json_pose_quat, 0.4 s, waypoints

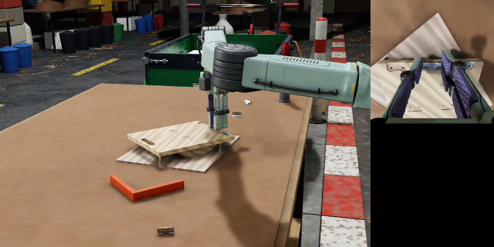R 699 -336 62, -4 4 -100, -73 68 6, 32. Base. Camera 382 1092 483, 27 -92 -28, -96 -27 -2
{"arm": {"position": [0.699, -0.336, 0.062], "rotation": [0.009, 0.401, -0.916, -0.028], "gripper": 0.032}, "base": [0.000, 0.000, 0.000]}

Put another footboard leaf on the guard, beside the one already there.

{"arm": {"position": [0.702, -0.336, 0.060], "rotation": [0.007, 0.401, -0.916, -0.024], "gripper": 0.024}}
